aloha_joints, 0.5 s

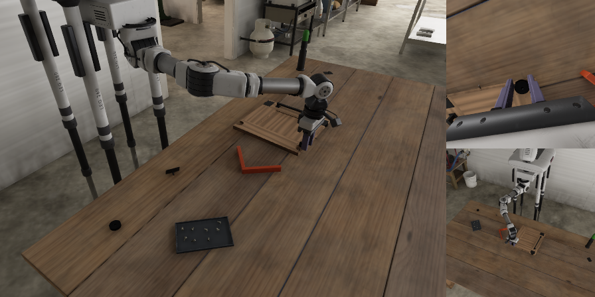R joints 20 92 -98 65 -85 84 49, 867 138 40, -1 0 -100, -7 -100 0, 30. Torso joints 570. Base. Camera 1099 -750 672, -44 67 -60, 83 56 0
[0.351, 1.608, -1.705, 1.141, -1.476, 1.466, 0.859, 0.27, 0.570, 0.000, 0.000, 0.000]

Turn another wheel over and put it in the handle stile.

[0.354, 1.578, -1.727, 1.146, -1.498, 1.431, 0.863, 0.24, 0.570, 0.000, 0.000, 0.000]
